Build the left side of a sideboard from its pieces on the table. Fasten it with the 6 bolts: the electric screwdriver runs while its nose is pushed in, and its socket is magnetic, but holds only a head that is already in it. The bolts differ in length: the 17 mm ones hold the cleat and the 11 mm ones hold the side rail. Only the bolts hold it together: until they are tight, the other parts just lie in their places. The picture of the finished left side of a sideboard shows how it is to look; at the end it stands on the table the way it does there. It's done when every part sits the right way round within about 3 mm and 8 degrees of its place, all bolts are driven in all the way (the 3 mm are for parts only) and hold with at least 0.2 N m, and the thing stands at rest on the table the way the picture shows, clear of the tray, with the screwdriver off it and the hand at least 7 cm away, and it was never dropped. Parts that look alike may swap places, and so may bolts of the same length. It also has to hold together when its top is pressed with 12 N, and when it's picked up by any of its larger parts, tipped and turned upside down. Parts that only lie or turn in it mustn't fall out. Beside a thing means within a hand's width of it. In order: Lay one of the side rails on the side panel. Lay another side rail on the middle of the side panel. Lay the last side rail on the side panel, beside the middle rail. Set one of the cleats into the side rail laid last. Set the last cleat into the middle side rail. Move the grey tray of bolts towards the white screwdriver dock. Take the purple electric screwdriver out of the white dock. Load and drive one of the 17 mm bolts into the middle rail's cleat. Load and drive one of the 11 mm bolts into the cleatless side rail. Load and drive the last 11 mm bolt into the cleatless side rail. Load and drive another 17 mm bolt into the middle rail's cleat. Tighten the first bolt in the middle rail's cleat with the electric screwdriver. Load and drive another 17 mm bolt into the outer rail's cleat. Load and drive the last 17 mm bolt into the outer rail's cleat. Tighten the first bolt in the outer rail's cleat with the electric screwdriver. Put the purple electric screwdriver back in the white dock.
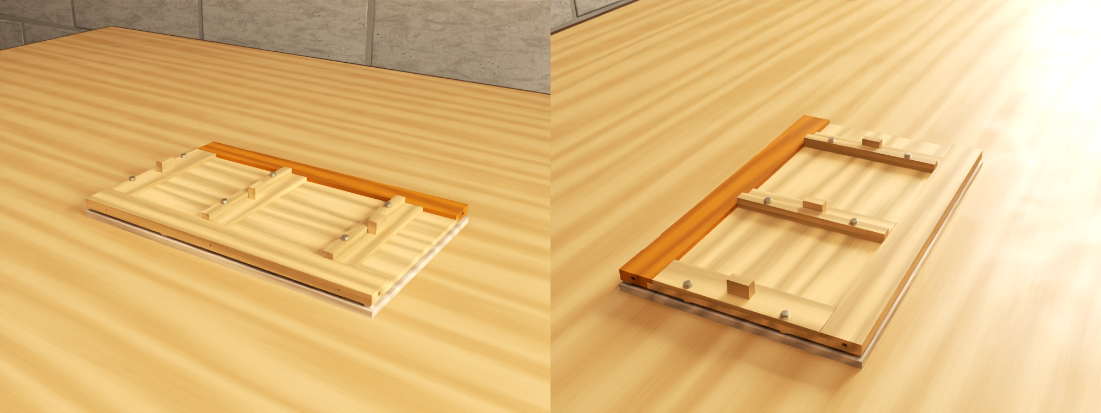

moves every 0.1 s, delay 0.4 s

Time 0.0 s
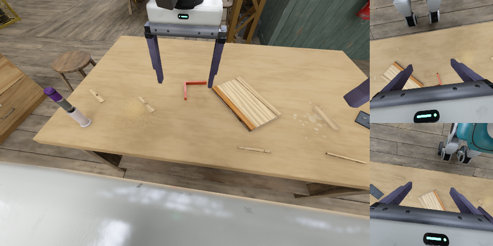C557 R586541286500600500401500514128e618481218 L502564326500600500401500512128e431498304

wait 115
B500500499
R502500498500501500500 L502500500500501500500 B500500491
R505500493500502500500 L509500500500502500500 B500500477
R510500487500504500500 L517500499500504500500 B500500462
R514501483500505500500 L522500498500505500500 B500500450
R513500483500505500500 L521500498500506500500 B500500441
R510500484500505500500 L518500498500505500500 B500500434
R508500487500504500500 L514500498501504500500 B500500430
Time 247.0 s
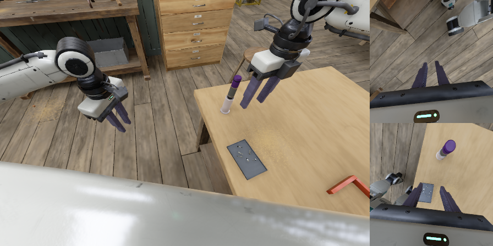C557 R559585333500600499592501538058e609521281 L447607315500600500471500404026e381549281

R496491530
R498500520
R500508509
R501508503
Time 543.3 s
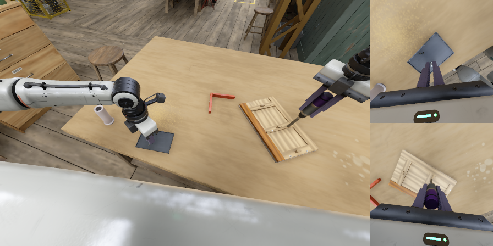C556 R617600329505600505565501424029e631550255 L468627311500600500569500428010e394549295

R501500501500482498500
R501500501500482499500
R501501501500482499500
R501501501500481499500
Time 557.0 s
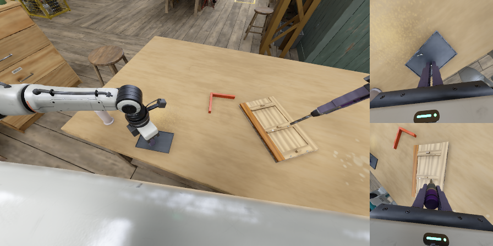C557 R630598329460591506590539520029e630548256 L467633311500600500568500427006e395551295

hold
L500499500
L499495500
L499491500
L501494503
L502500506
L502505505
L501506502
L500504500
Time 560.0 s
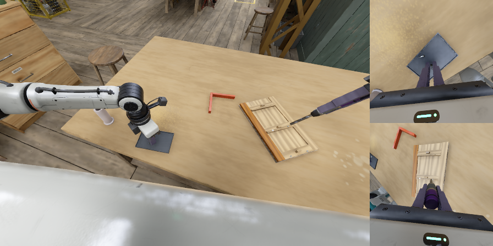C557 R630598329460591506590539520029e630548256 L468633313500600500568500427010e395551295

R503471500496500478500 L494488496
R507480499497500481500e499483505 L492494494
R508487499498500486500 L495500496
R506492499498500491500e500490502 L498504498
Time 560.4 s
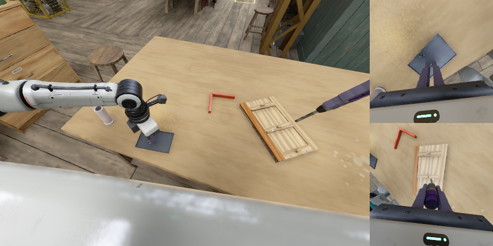C557 R630588329472596505594527519029e631543257 L468628313500600500568500427010e394549295

R503497500 L499504499
hold
hold
hold
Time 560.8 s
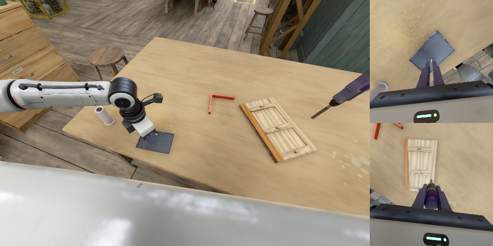C556 R633581329498600501598502518029e630539258 L465628311500600500568500427010e392550294

hold
R500500500500500499500
hold
hold
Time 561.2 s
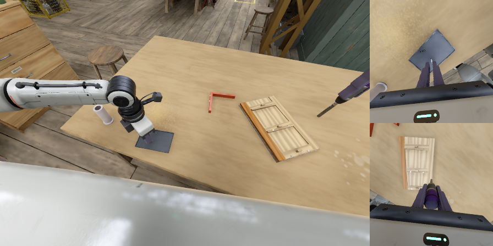C557 R633578329500600500598500518029e630536258 L465626311500600500568500427010e392548293

hold
hold
hold
hold
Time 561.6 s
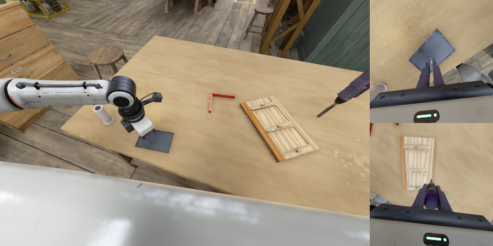C557 R633579329501600500598500518029e630536258 L465626311500600500568500427010e392548293

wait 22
L500502500501499500500
L500504499501498500500
L499505498500498500500
L499505498500498500500
L499505499500498500500
L500505499
L500506500
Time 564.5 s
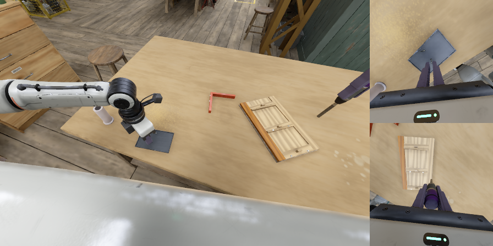C557 R633579329501600500598500518029e630536258 L465628311500600501570501428010e392549293

L500506500
L500505500
L499504500
hold
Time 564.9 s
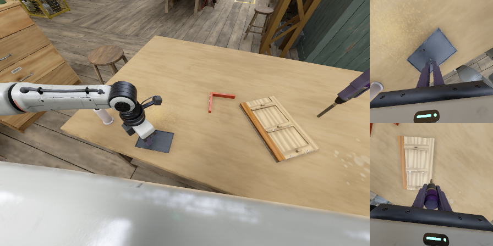C557 R633579329501600500598500518029e630536258 L465630310500600501571501429010e392550293

L499501500
L500501500
L499502500
hold
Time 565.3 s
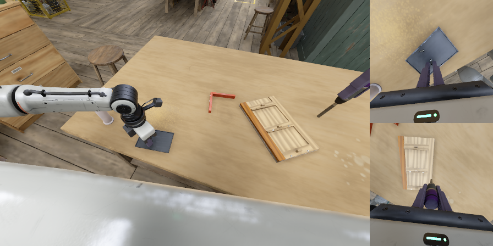C557 R633579329501600500598500518029e630536258 L465632310500600501571501429010e392551293

L500501500
L500501500
L500500500
hold
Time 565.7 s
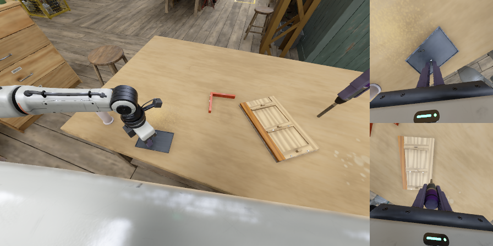C557 R633579329501600500598500518029e630536258 L465633310500600501571501429010e392551293

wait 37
L500501500500500500490
hold
hold
hold
hold
hold
hold
hold
R498499500 L500500500
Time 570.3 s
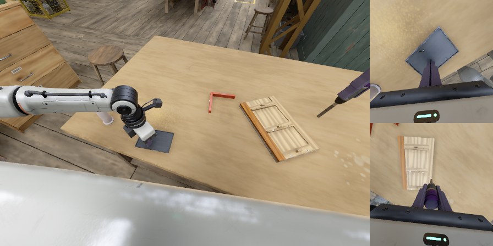C557 R633579329501600500598500518029e630536258 L465633310500600501571501429002e392551293

R492500500499499502500 L500495500
R484501499499497504500e500496500 L501489501501501499500
R474501498499494507500 L505483501502503495500e492493494
R467501497498493509500e499497501 L511481500503505491500
R463503498497492511500 L521487500503507489500e492499494
R462503500498491513500e497499505 L530493503504508487500
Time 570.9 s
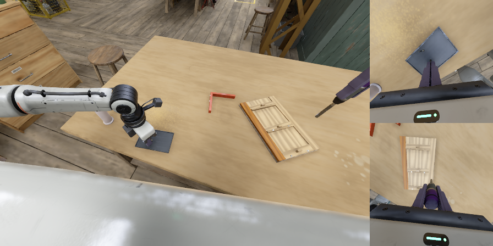C557 R630580329498600499598503520029e630537258 L465631310500600501570501429002e392550292

R462506499498491513500 L535498503505508487500e502509502
R461504499499491513500e497504505 L538498503506507488500
R460507498499491513500 L537499502506507488500
R460505499500492513500 L536498503506507488500
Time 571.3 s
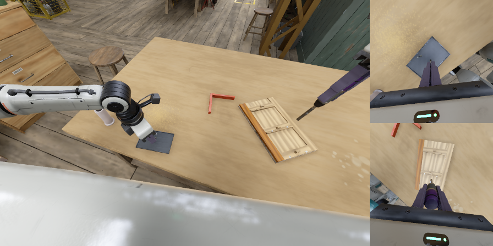C557 R614583328482598494593519532029e629538260 L474626311517598506563494422002e389550290

R460507498500492513500 L536500503506507488500
R460506499501492513500 L537499504507507488500
R459507498501492513500 L538500504507506488500
R457508497501492513500 L537502503508506488500
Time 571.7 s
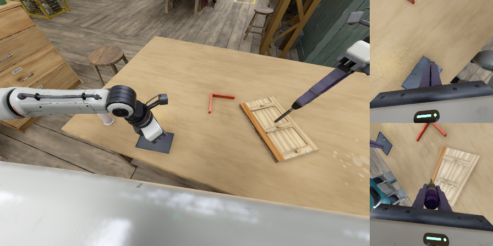C556 R596585327464593489582537543029e628541262 L490625312535593512552491415002e392553292

R457509498502492514500 L536502503508506489500
R458509499502493514500 L534501504508506489500
R461509499502494513500 L531498503507505490500
R463509498502494512500 L526496502506504491500
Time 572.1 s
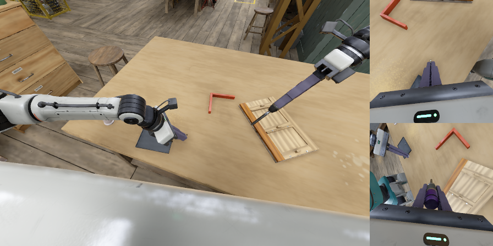C557 R578589326448584484567552553029e625547264 L506625314552584517541493409002e397559294

R468508498502495511500 L521493502506503493500
R473508497502496509500 L515492502504502495500
R481508497502498505500 L511492502502501497500
R487506497501499503500 L507495501
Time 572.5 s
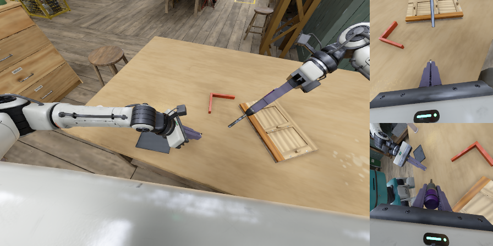C557 R560594325434573480550562561029e622554266 L520624315565573521533497406002e402565295

R494503498e501500501 L503497500501500499500
hold
L499499500500500500500
hold
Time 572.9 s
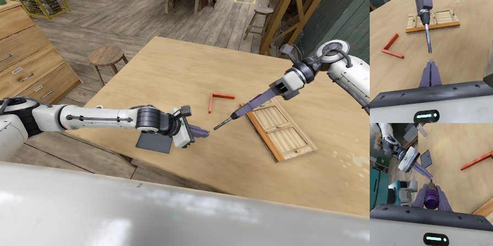C557 R551597324428567479541564565029e620559267 L526621316569569522531500405002e404567296

R500499500
hold
hold
hold
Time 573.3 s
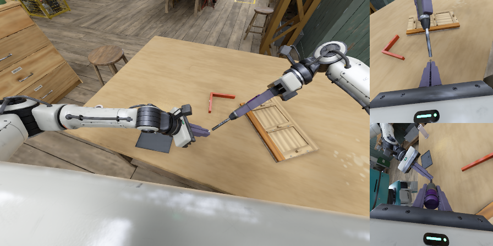C557 R550597324428566479541565564029e621557267 L526620316569568523531500405002e404566296

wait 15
L501499500
L502497500500501500500
L503496500
L503497500
R500500500 L503497500
L503497501
L503498501
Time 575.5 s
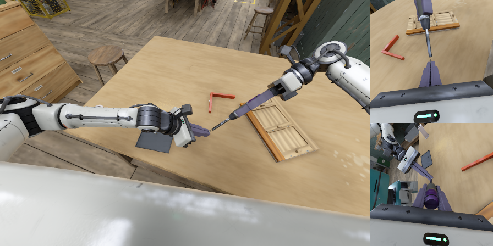C557 R550597324428566479541565564029e621557267 L526619316570568522530500405002e405566296

L503498501
L503499501
hold
L502499501
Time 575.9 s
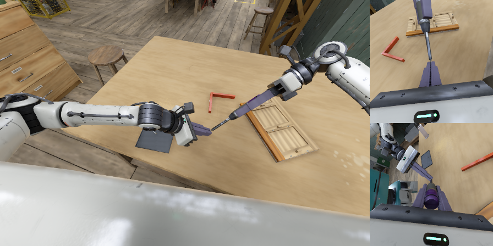C557 R550597324428566479541565565029e621557267 L527618316569569522530500405002e406565297

L502498500500500503500
L501497500499500506500
L501496500497500509500
R498501499497502500500 L500496500497500510500
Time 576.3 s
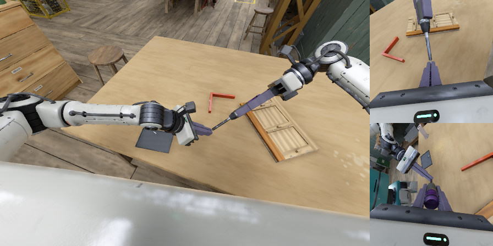C557 R551597324428567479541564565029e621557267 L528618317569569522530500405002e406565297

R499501499491507498500 L500496500498500509500
R498501499485513496500 L501496500498500506500
R498501499481518494500 L501497500
R498501499478520493500
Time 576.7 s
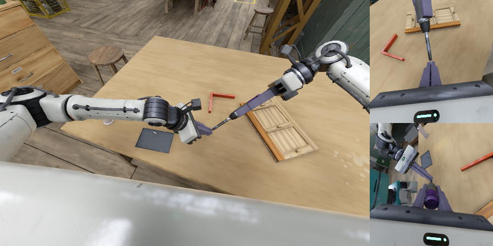C557 R551597324428567479542565564029e621557267 L528618317561577520531500405002e412561303

R498502499477521493500
R498502499477521493500
R499501499477522493500
R498501499477522493500
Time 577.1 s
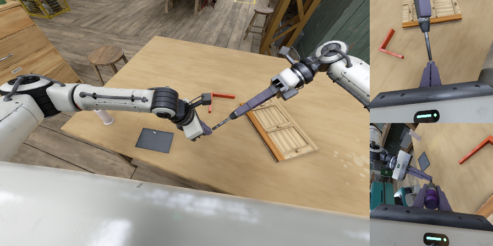C557 R551596324428567479557573536029e621556267 L527617316554582517531500405001e415559305

R498501500477521493500 L502497501
R498501500477521493500
R498501500477521493500 L503496501
R499501499480519494500
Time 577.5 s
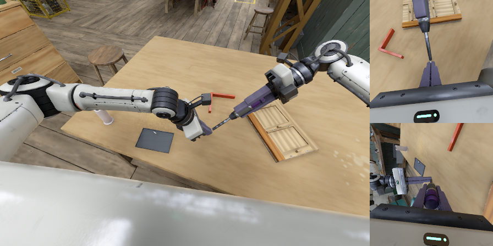C557 R550596324429567479570571489029e622554267 L527617316554582517531500405002e415559305

R499501499489511496500
R498502499
hold
hold
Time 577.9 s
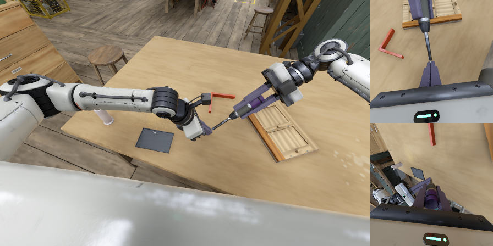C557 R550596324429567479566552446029e622552267 L528617317554582517531500405002e416558305

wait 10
R499501500506494502500 L502497500500500501500
R500500501515486505500 L501498500499500504500
R500500501521481506500 L500498500499501505500
R499501501523479507500 L500499500499501505500
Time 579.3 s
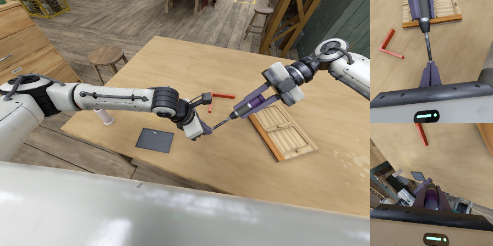C557 R550596324429568479564548439029e622552267 L528617317554582518531500405002e416558305

R499500501523479507500 L500500499
R500500500522480507500 L501501498500500499500
R500500500523480507500 L501502498501500494500
R500499501523480507500 L501502498503500489500
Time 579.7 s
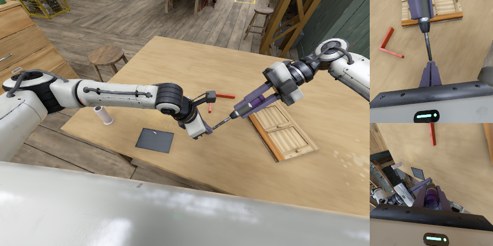C557 R550596324429567479570564468029e621553267 L528617317549586516530501405002e420556307

R500499501523480507500 L501500498503500490500
R500499501523480507500 L500500499502501494500
R501499501522481507500 L500499500500501499500
R500500501519483506500 L500500500498500504500
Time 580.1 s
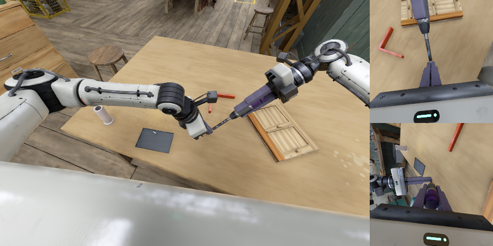C557 R551596324429567479565574515029e621556267 L528617317553583518531501405002e415559305

R500500501507495502500 L501500500498500505500
R500499501492509498500
R499499501482518495500 L501499500500500501500
R498499501478522494500 L501498500
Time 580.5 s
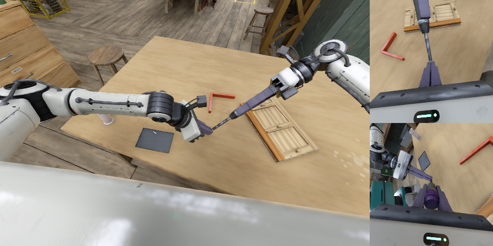C557 R551596324428566478546569556029e620558268 L528617317558579519531501405002e414559304

R499499501478522494500
R499499501478522494500
R498500501485516495500
R498500501494507498500
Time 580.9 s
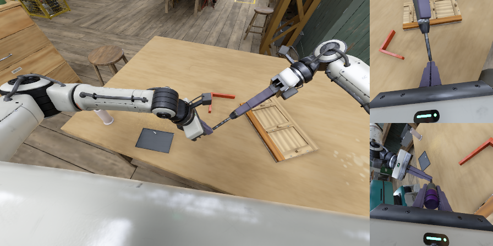C557 R551596324429567478556573539029e620556268 L528617317554582518531501405002e416558305

R499500501
hold
hold
hold
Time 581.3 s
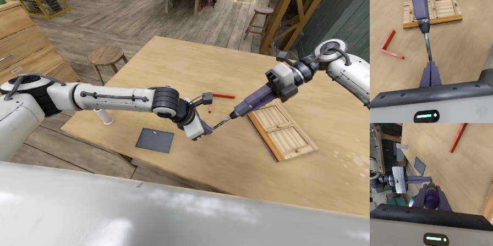C557 R551596324429567478568573504029e620555268 L528617317554582518531501405002e416558305

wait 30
L501499499
L499500499
L498502499500501499515
L499502499500501500514
hold
hold
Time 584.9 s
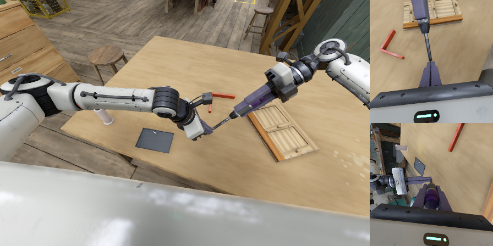C557 R550596324429567478568573503029e620555268 L528617317554582518531501405002e416558305

hold
L499498500
L498497500
L497496500
